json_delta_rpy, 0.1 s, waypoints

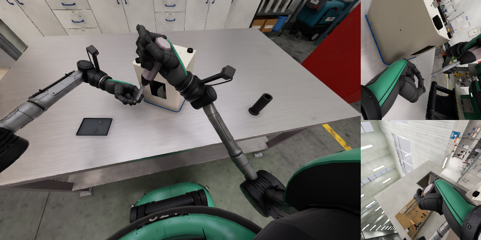R 426 16 321, -29 84 46, 91 9 41, 0, tips 36 65 102, 20 36 71, 5 35 71, -9 30 69, -21 28 67. L 478 69 91, -94 -32 -11, -34 85 40, 0, tips 18 -41 106, 19 -53 107, 7 -45 63, -10 -43 56, -22 -42 51. Base. Camera 168 -18 442, 51 -15 -85, -22 -98 5

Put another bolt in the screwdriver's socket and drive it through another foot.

{"right": {"position": {"x": 0.0, "y": 0.0, "z": 1.9}, "rotation": {"roll": -0.3, "pitch": -0.1, "yaw": 0.4}, "thumb": {"thumb_x": -2.5, "thumb_y": 8.6, "thumb_z": -5.7}, "index": {"index_x": 0.0, "index_y": 6.5, "index_z": -18.2}, "middle": {"middle_x": -0.7, "middle_y": 7.0, "middle_z": -17.0}, "ring": {"ring_x": -1.9, "ring_y": 8.5, "ring_z": -22.7}, "little": {"little_x": -3.0, "little_y": 12.0, "little_z": -23.0}}, "left": {"position": {"x": 0.3, "y": -0.2, "z": 0.1}, "grip": 0.01, "thumb": {"thumb_x": 0.7, "thumb_y": -3.4, "thumb_z": -1.8}, "index": {"index_x": 1.0, "index_y": 2.9, "index_z": -2.2}, "middle": {"middle_x": 0.0, "middle_y": -0.1, "middle_z": 0.0}, "ring": {"ring_x": 0.7, "ring_y": 0.5, "ring_z": -0.3}, "little": {"little_x": 0.5, "little_y": 0.2, "little_z": 0.3}}, "base": {"forward": 0.0, "left": 0.6, "turn_left": 0.0}}
